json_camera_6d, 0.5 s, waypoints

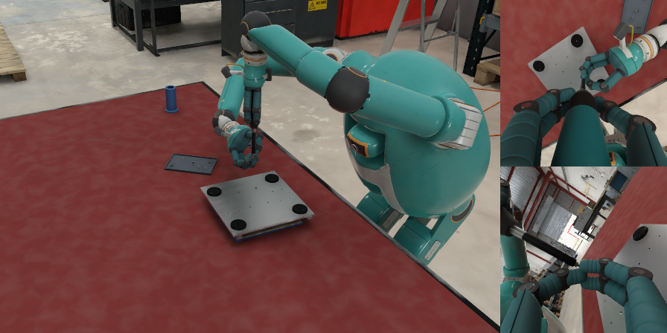R 14 -23 1515, 40 48 -78, -53 81 23, 0, tips 0 -4 129, 12 3 130, -12 3 130. L 10 -131 1451, -1 85 52, 15 -51 85, 22, tips 0 20 145, 12 -19 146, -12 -20 146. Base. Camera 913, 2 -86 -52
{"right": {"position": [0.014, -0.023, 1.515], "rotation": [-0.749, -0.326, -0.577, -0.532, 0.815, 0.230], "gripper": 0.000, "thumb": [0.000, -0.004, 0.129], "index": [0.012, 0.003, 0.130], "middle": [-0.012, 0.003, 0.130]}, "left": {"position": [0.010, -0.131, 1.451], "rotation": [-0.988, -0.092, 0.123, 0.153, -0.512, 0.845], "gripper": 0.022, "thumb": [0.000, 0.020, 0.145], "index": [0.012, -0.019, 0.146], "middle": [-0.012, -0.020, 0.146]}, "base": [0.000, 0.000, 0.000]}

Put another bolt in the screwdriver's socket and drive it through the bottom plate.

{"right": {"position": [0.014, -0.023, 1.515], "rotation": [-0.749, -0.326, -0.577, -0.532, 0.815, 0.230], "gripper": 0.000, "thumb": [0.000, 0.000, 0.127], "index": [0.012, 0.000, 0.128], "middle": [-0.012, 0.000, 0.128]}, "left": {"position": [0.009, -0.132, 1.450], "rotation": [-0.649, 0.388, -0.654, -0.760, -0.353, 0.545], "gripper": 0.008, "thumb": [0.000, -0.012, 0.129], "index": [0.012, 0.005, 0.135], "middle": [-0.012, 0.007, 0.134]}, "base": [0.000, 0.000, 0.000]}
